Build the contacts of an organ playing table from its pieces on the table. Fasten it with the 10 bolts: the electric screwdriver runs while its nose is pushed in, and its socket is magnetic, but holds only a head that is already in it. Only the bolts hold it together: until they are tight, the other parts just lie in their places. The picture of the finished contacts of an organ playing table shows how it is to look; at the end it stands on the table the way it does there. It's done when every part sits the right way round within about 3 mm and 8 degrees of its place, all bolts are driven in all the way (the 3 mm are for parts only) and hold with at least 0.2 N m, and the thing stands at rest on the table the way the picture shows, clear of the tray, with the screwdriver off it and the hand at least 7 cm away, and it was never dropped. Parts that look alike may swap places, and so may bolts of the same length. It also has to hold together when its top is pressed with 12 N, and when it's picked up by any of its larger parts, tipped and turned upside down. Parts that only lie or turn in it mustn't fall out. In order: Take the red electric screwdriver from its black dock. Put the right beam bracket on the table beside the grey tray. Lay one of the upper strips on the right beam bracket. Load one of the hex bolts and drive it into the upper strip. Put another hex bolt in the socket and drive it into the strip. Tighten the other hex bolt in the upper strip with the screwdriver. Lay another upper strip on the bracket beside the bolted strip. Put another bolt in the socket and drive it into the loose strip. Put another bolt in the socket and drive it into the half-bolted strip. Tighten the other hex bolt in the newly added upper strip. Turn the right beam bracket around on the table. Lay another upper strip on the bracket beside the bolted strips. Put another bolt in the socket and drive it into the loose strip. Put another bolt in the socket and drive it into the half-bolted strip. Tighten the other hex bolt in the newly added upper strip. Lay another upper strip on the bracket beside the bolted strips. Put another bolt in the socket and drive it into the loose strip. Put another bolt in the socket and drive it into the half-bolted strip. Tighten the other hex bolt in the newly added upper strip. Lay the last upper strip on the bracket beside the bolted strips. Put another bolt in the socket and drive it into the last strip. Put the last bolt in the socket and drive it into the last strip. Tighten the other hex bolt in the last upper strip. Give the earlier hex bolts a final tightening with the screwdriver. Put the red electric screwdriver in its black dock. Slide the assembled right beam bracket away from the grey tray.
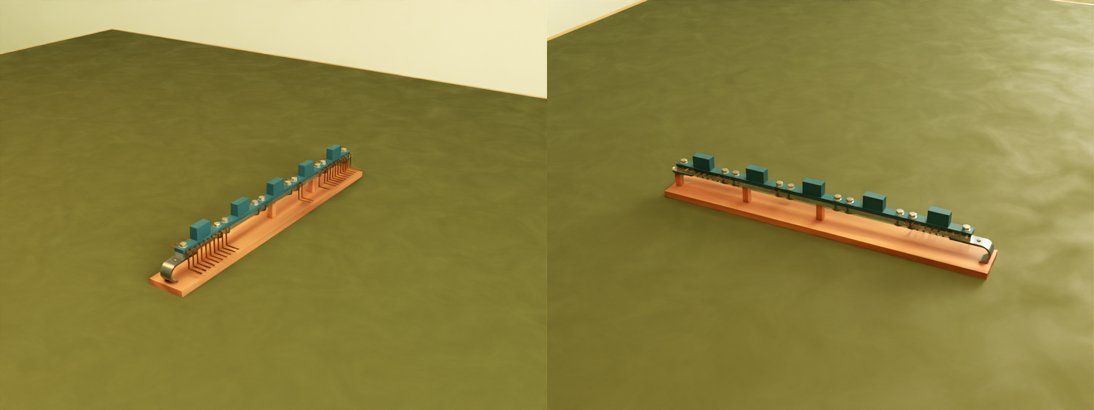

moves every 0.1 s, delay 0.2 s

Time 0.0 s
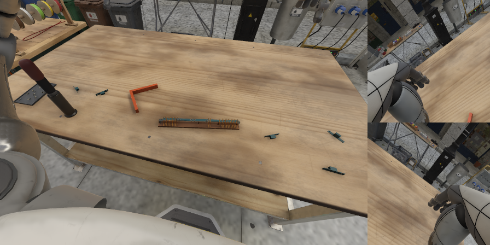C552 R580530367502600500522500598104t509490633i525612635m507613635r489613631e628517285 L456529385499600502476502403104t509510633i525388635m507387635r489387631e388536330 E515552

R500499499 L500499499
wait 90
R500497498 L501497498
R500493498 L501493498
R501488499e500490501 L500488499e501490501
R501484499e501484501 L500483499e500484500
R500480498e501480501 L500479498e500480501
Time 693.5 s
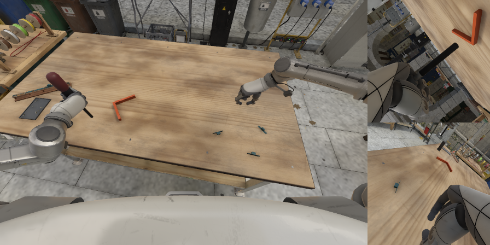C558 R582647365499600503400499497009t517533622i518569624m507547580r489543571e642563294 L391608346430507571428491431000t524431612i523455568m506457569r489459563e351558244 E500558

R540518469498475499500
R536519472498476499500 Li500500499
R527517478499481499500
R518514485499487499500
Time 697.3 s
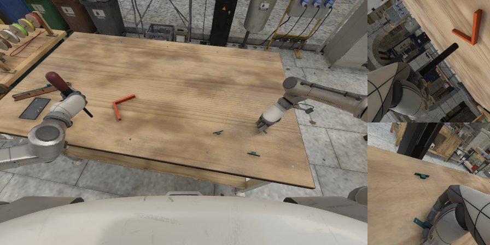C558 R608667343499600501418500443007t517534622i518568624m506547580r489543571e644572288 L391607347430507571429491431000t524431612i522455569m506457569r490459563e351557244 E500558

Li499500499
Rt501504501i501495500
Rt501504501i501494500
Rt501504500 Li500501499
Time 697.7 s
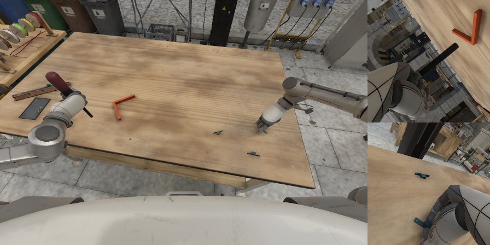C558 R608668343499600501418500443003t517536622i519565624m506546580r489543571e643572288 L391607346430506571429491431000t524431612i522455569m506457569r489459563e351557244 E500558

Rt501506500i500494500
Rt500503499i500497498
Rt501505498i501495497m500501498r500500498
Ri501494496m501500496r500500497
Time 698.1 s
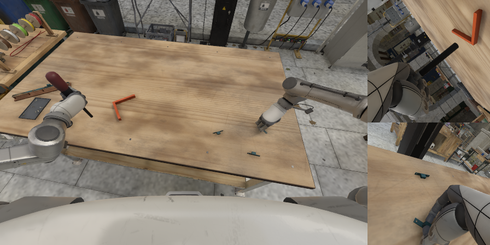C558 R608668343499600501418500443000t518540623i519561625m506546580r489543571e643572288 L391607346430506571429491431000t524431612i522455568m506457569r489459563e351557244 E500558

Rt501506498i501493497r500500497 Lr500499499
Rm500500497r500500497 Li500501499
Rt500506498m500500497r500500497
Rt500506498m500500497r500500497
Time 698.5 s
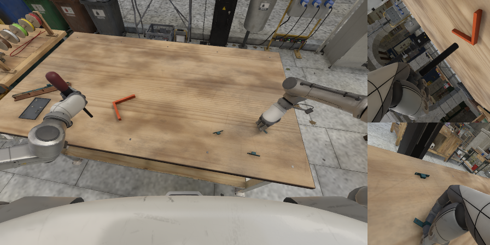C558 R608668343499600501418500443000t518540622i519560624m507547576r489543569e643572288 L391607346430507571429491431000t524431612i522455568m506457569r489459563e351557244 E500558

Rt500506498m500500497r500500497
Rt500506498m500500497r500501497 Lr501499498
Rt500506498
Rt500506498m500501498
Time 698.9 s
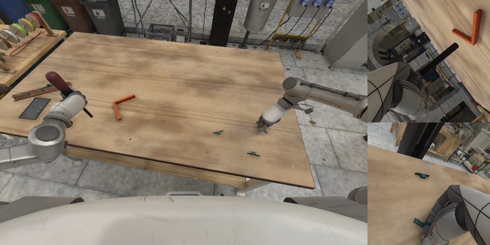C558 R608668343499600501418500443000t518540622i519560624m507547573r489543565e643572288 L391607346430507571429491431000t524431612i522455568m506457569r489459563e351557244 E500558

Rt500506498r500501499
Rt500506498m500501499
Rt500506498r500501499
Rt500506498 Lr499499498
Rt500506498
R501498499t500506498
R501496499t500506498
R500494499t500506498e499495503
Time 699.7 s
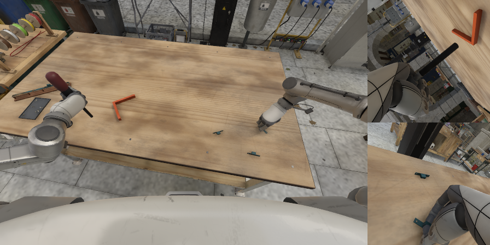C558 R608668343499600501418500443000t518540622i519560624m507548570r489546562e644572288 L391607346430506571429491431000t524431612i522455568m506457569r489459563e351557244 E500558

R499491499t500506498
R500490499t500506498
R501490499t500506498
R501492499t500506498 Li500500499
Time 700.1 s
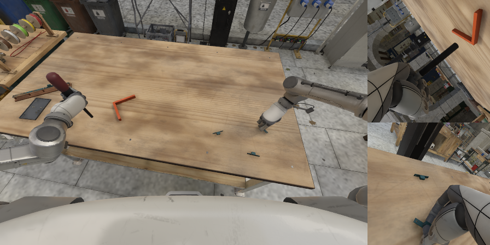C558 R608666343499600501418500443000t518540622i519560624m507548570r489546562e644570288 L391608347430506571429491431000t524431612i522455568m506457569r489459563e351558244 E500558

Rt500506498
Rt500506498
Rt500506498
Rt500506498
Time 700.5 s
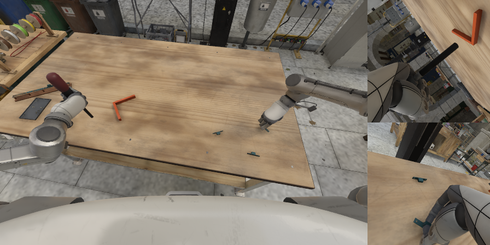C558 R608663343499600501418500443000t518540622i519560624m507548570r489546562e645569288 L391608347430507571429491431000t524431612i522455568m506457569r489459563e351558244 E500558

Rt499506498
Rt499506498
Rt499506498 Lr500498499
Rt499506498
Rt499506498
Rt499506498
Rt499506498 Li500501500
R500497499t499506498 Lr500499498
R500492499t499506498 Lm500497499
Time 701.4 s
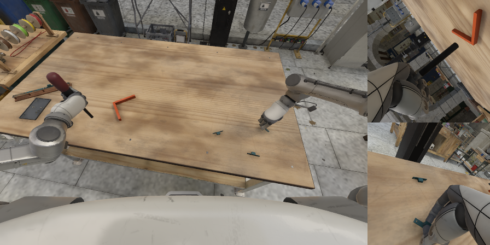C558 R608663343499600501418500443000t518540622i519560624m507548570r489546562e645569288 L391608346430506571429491431000t524431612i522455568m506457569r489459564e351558244 E500558

R500485499t499506498
R500478499t499506498
R500476499t499506498 Lr500499498
R500481499t499506498
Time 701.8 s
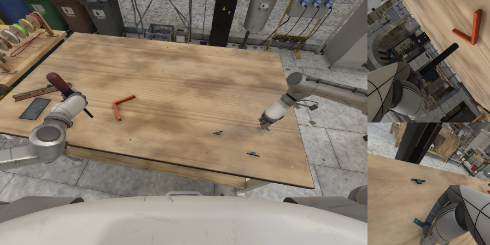C558 R608660343499600501418500443000t518540622i519560624m507548570r489546562e646567287 L391608346430506571429491431000t524431612i522455569m506457569r489459563e351558244 E500558

R501489499t499506498
Rt499506498
R500499499499500501500t499506498
Rt499506498 Li500501499
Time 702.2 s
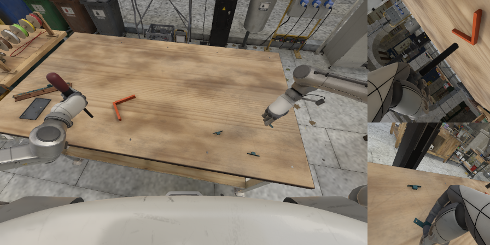C558 R608653343499600502418500443000t518540622i519560624m507548570r489546562e647563286 L391608347430506571429491431000t524431612i522455569m506457569r489459563e351558244 E500558

R500499499500500500500t499506498
Rt499506498
Rt499506498
Rt499506498
Rt499506498 B501503500
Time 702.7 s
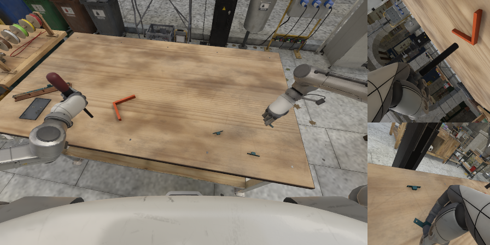C558 R608652343498600501418499443000t518540622i519560624m507548570r489546562e647563286 L391608346430506571429491431000t524431612i522455568m506457569r489459563e351558244 E500558

Rt499506498 B501508500
Rt499506498 B502513500
Rt499506498 Lr499499498 B503517500
Rt499506498 B504522500
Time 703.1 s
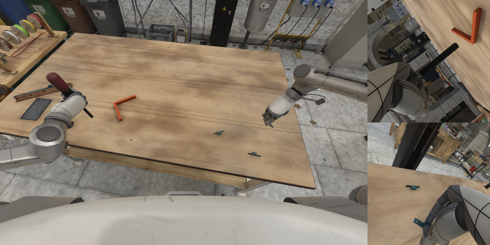C558 R607653343498600501418499443000t518540622i519560624m507548570r489546562e646563286 L390608347430506571429491431000t524431612i522455568m506457569r489459563e350558244 E500558

Rt498506498 B505528500
Rt498506498 Li499500499 B506532500
Rt498506498 B507537500
Rt498506498 Lm499496499 B508541500
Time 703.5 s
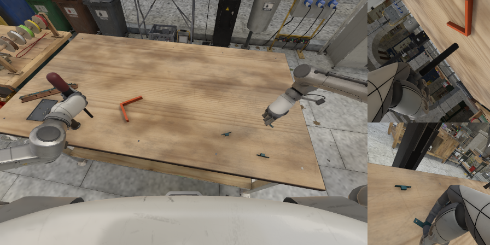C559 R600653342498600501417499445000t518540622i519560624m507548570r489546562e640563284 L384608349431506572428491432000t524431612i522455568m506457569r489459563e343558247 E500558

Rt498506498 B508545500
Rt498506498 Lr500498498 B509549500
Rt498506498 B510553500
Rt498506498 Lm500496499 B510556500
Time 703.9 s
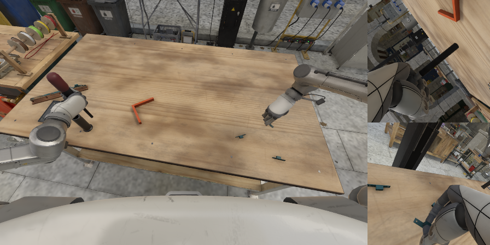C558 R600657346498600501417499444000t518540622i519560624m507548570r489546562e641567288 L383612351431506572428491431000t524431612i522455568m505457569r489459563e345562248 E500558

Rt498506498 Li500501499r501499499 B510559500
Rt498506498 B511563500
Rt498506498 B512565500
Rt498506498 Lm501496499 B513567500
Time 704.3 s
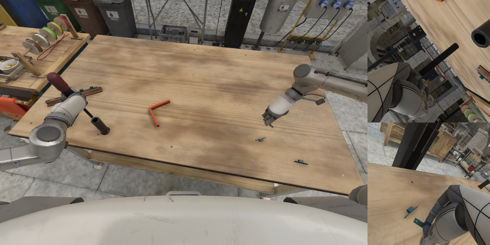C559 R598655345498600501418499443000t518540622i519560624m507548570r489546562e641565287 L382610347430506571429491430000t524431612i522455568m505457569r489459563e345560243 E500558

Rt498506498 Li500500499 B513569500
Rt498506498 B513571500
Rt498506498 Lr499499498 B513572500
Rt498506498 B513572500
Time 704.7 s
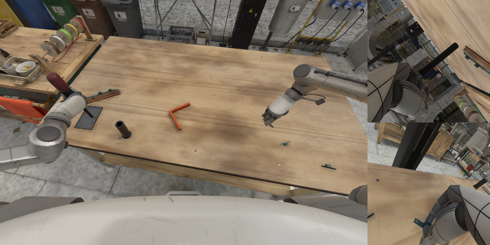C558 R596649345498600501417499444000t518540622i519560624m507548570r489546562e639559287 L380605350431507572428491431000t524431612i522455568m506457569r490459563e342554247 E500558

Rt498506498 B514573500
Rt498506498 B514574500
Rt498506498 Li501501500 B513573499
Rt498506498 Lm499496499 B513573499
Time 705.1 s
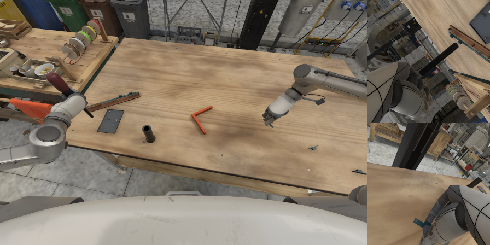C558 R600653345498600501416499445000t518540622i519560624m507548570r489546562e643563286 L384609353432506573427491432000t524431612i522455568m506457569r489459563e345558251 E500558

Rt498506498 B513572500
Rt498506498 B513571500
Rt498506498 Li499501499 B513569500
Rt498506498 B512567500
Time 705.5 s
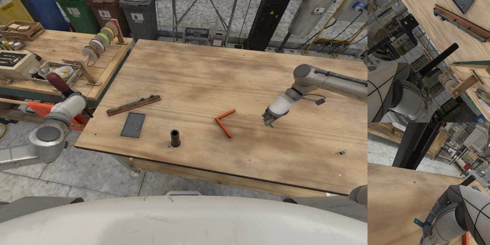C558 R599654343498600501417499444000t518540622i519560624m507548570r489546562e642564285 L383610349431507572428491431000t524431612i523455569m506457569r489459563e345560246 E500558

Rt498506498 B512565500
Rt498506498 B511562500
Rt498506498 B511559500
Rt498506498 B510556500
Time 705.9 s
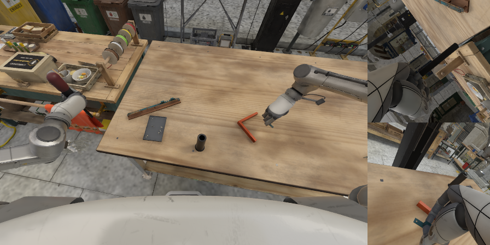C558 R600655345498600501417499445000t518540622i519560624m507548570r489546562e643566286 L384611352431507572427491432000t524431612i522455568m506457569r489459563e345561250 E500558

Rt498506498 B510553500
Rt498506498 B509549500
Rt498506498 B508545500
Rt498506498 B507541500
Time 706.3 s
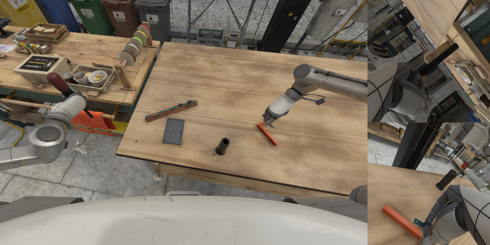C559 R602654342498600501417499445000t518540622i519560624m507548570r489546562e643564284 L385610349431507572427491432000t524431612i522455568m506457569r489459563e346559246 E500558

Rt498506498 Lm501496499 B507537500
Rt498506498 Lr501498498 B506533500
Rt498506498 B505528500
Rt498506498 B504522500
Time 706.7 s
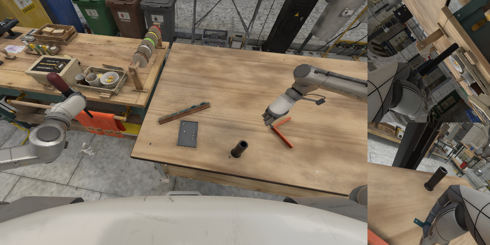C558 R601653347499600501418499443000t518540622i519560624m507548570r489546562e643564290 L384609348429507571429491430000t524431612i522455568m506457569r489459563e347559245 E500558

Rt498506498 B503517500
Rt498506498 B503513500
Rt498506498 Lm499496499r499498498 B502508500
Rt498506498
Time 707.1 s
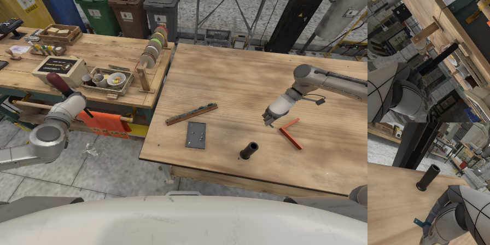C559 R605653342499600501417499445000t518540622i519560624m507548570r489546562e644564284 L388609349431507572427491432000t524431612i522455568m506457569r490459563e347559246 E500558

Rt498506498
Rt498506498
Rt498506498
Rt498506498 Lr500499498
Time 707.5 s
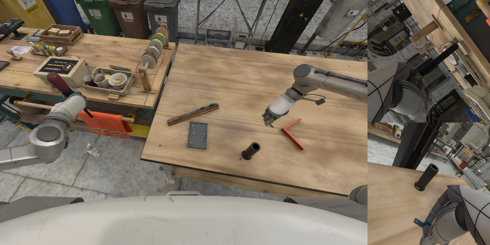C558 R604653346498600501417499444000t518540622i519560624m507548570r489546562e643563288 L387608350430506572428491431000t524431612i522455568m506457569r489459563e346558248 E500558

Rt498506498 Li500500499
Rt498506498
Rt498506498
Rt498506498
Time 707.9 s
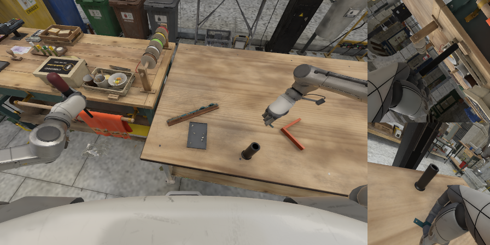C559 R605653342498600501417499445000t518540622i519560624m507548570r489546562e643564284 L388609348431507572427491432000t524431612i522455568m506457569r489459563e346559247 E500558

Rt498506498
Rt498506498
Rt498506498
Rt498506498 Li499501500
Rt498506498
Rt498506498
Rt498506498 Lr499499499
Rt498506498
Rt498506498
Rt498506498 Lm501496499
Rt498506498 Li500500499r500499498
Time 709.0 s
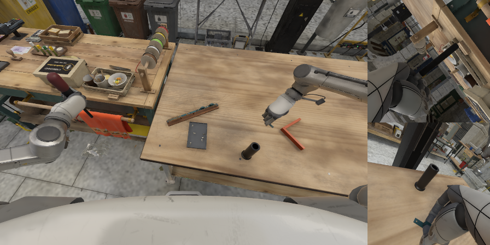C559 R605653342498600501417499445000t518540622i519560624m507548570r489546562e643564284 L388609348431506572427491432000t524431612i522455569m506457569r489459563e346559247 E500558

Rt498506498
Rt498506498
Rt498506498
Rt498506498 Li500501499r500499498
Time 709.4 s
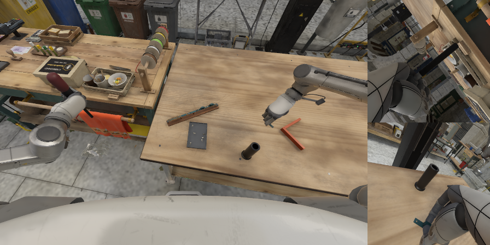C559 R605653342498600501417499445000t518540622i519560624m507548570r489546562e643564284 L388609348431506572427491432000t524431612i522455568m507457569r489459563e346559247 E500558

Rt498506498 Lm499496498
Rt498506498
Rt498506498
Rt498506498
Rt498506498 Lr501499498
Rt498506498
Rt498506498 Lm500496499
Rt498506498
Rt498506498 Li500500499
Rt498506498 Lr499499499
Rt498506498
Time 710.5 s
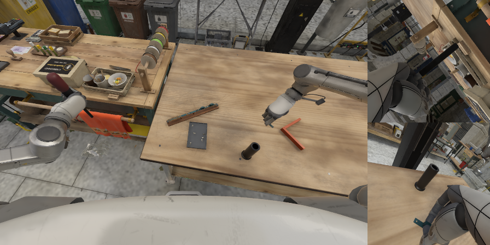C559 R605653342498600501417499445000t518540622i519560624m507548570r489546562e643564284 L388609348431506572427491432000t524431612i522455568m506457569r490459563e346559247 E500558

Rt498506498
Rt498506498
Rt498506498
Rt498506498 Li500501500
Rt498506498
Rt498506498 Lr500499498
R499499499t498506498
R494498500500504500500t498506498
R487497502500510500500t498506498
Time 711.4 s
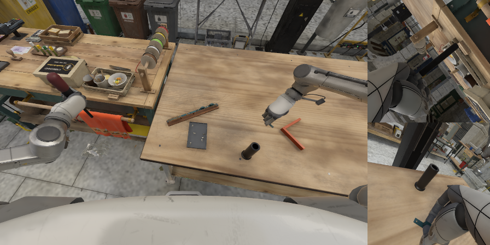C559 R605653342498600501417499445000t518540622i519560624m507548570r489546562e643564284 L388609348431506572427491432000t524431612i522455569m506457569r489459563e346559247 E500558

R476496506500518500500t498506498
R464495509501524500500t498506498
R456494510501527500500t498506498
R452493511501528501500t498506498e499497502
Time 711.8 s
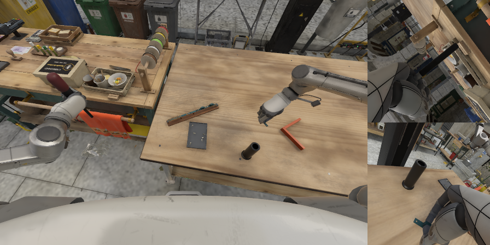C559 R597652344499600501408499462000t518540622i519560624m507548570r489546562e644563283 L388609348431506572427491432000t524431612i522455569m506457569r489459563e346559247 E500558

R451493512501528501500t498506498
R451494512501527500500t498506498
R450495512501526501500t498506498
R449495511502525501500t498506498
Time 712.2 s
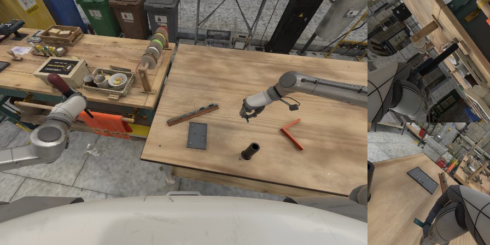C558 R573651353501600501400501501000t518540622i519560624m507548570r489546562e640563288 L385609349430506572428491431000t524431612i522455569m506457569r489459563e344559247 E500558

R449494511502525501500t498506498 Li500500499
R448494510502525501500t498506498
R448496511502526501500t498506498
R448497512502526501500t498506498 Li500501499
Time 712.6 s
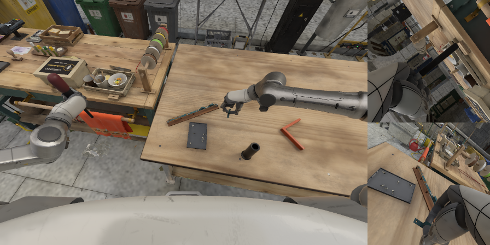C559 R555649355501600500408501539000t518540622i519560624m507548570r489546562e639567289 L388610348431507572428491432000t524431612i522455568m506457569r489459563e347559247 E500558

R449498513502527501500t498506498
R450499513502527500500t498506498
R453503512502527500500t498506498
R456506511501526500500t498506498e448540516
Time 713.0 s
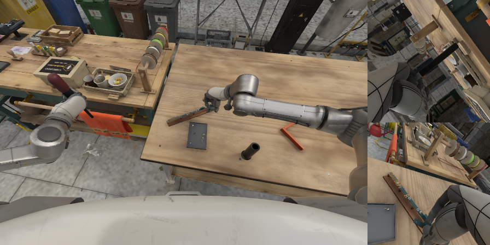C559 R532648361500600500430500571000t518540622i519560624m507548570r489546562e627587295 L388610349431507572428491432000t524431612i523455568m506457569r489459563e347559247 E500558

R467507508501520499500t498506498 Lr500498498
R479506505502513499500t498506498 Li499501499
R490505501502507500500t498506498
R498504499t498506498
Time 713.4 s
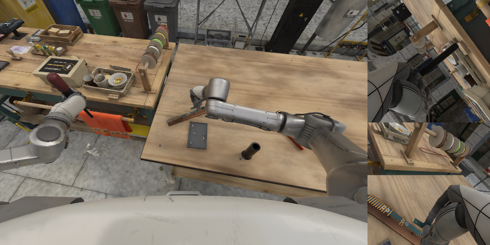C558 R514649369501600500456500590000t518540622i519560624m507548570r489546562e606602305 L387608350430507571428491431000t524431612i523455568m506457569r489459563e346558248 E500558

R501503499t498506498
R501503499t498506498
Rt498506498
Rt498506498
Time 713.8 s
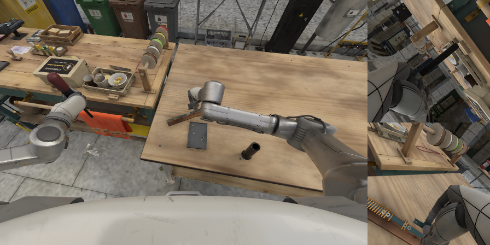C558 R513651369501600501460499591000t518540622i519560624m507548570r489546562e602606305 L387608350430507571428491431000t524431612i522455568m506457569r489459563e346558248 E500558

Rt498506498
Rt498506498 Li500500499r500499499
Rt498506498
Rt498506498
Rt498506498
Rt498506498
Rt498506498
Rt498506498
Rt498506498
Rt498506498
Rt498506498
Rt498506498
Rt498506498 Li501501500
Rt498506498 Lr500499498
Rt498506498
Rt498506498
Rt498506498 Lr499499498
Rt498506498 Li499501499
Rt498506498
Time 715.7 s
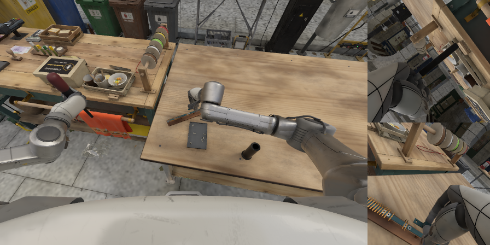C558 R513652369501600502460499591000t518540622i519560624m507548570r489546562e602606305 L387608350430507571428491431000t524431612i523455569m506457569r489459563e346558248 E500558

Rt498506498
Rt498506498
Rt498506498
Rt498506498 Lr500499498
Rt498506498 Lm501496499
Rt498506498 Li500500499
Rt498506498
Rt498506498 Lm500496499
Rt498506498 Lr501498498
Rt498506498 Lm499496499
